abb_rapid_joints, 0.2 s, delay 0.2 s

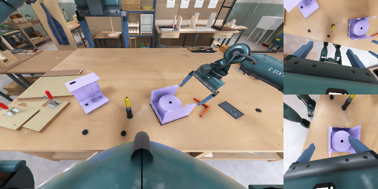R joints 76 65 -70 107 -75 83 -83, 432 -238 306, -1 40 -91, 83 52 22, 110. L joints 113 24 -77 80 -72 115 -118, 460 112 522, 0 0 -100, 0 -100 0, 110. Torso joints 463. Base. Head 0 46. Camera 110 0 632, 69 0 -72, 0 -100 0
T_ROB_R: MoveAbsJ [76.4,64.7,-69.9,107.0,-75.1,83.5,-82.9], vmax, fine, tool0;
T_ROB_R: g_MoveTo 110.0;
T_ROB_L: MoveAbsJ [113.0,24.5,-76.8,79.5,-71.8,115.2,-118.3], vmax, fine, tool0;
T_ROB_L: g_MoveTo 110.0;
Set_torso [463.5];
Set_base [0.0,0.0,0.0];
Set_head [0.1,46.0];

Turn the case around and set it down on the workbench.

T_ROB_R: MoveAbsJ [89.0,58.3,-90.6,106.0,-77.3,77.1,-73.9], vmax, fine, tool0;
T_ROB_L: MoveAbsJ [113.3,24.3,-76.8,79.0,-71.7,115.5,-118.5], vmax, fine, tool0;
Set_torso [461.0];
Set_head [0.1,45.9];
